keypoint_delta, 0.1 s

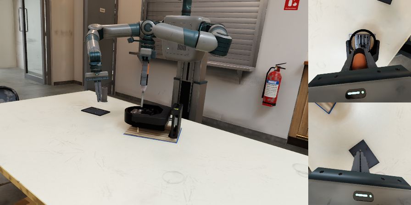R -297 396 1442, 17 97 -16, -95 11 -31, 2. L -31 222 1199, -2 100 1, 8 -1 100, 35. Base. Camera 475, 2 26 97, 100 -8 0

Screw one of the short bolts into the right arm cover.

R475477511530484472542483467 L485489515482497502484502522 B500500500
